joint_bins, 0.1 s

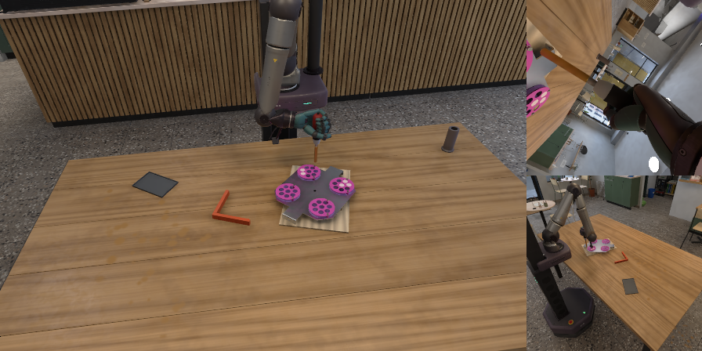R joints 5 42 -16 128 -94 -93 -77, 422 118 198, 76 64 -15, -65 76 -4, 0, tips 36 62 103, 19 35 72, 5 34 71, -9 31 66, -22 31 61. Torso joints 674. Base. Camera 1455 -187 877, -78 5 -62, 10 99 -4

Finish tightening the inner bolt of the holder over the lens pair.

128 128 128 127 128 129 129 0 128 128 128 128 128 128 128 128 128 128 128 128 128 128 128 128 128 128 128
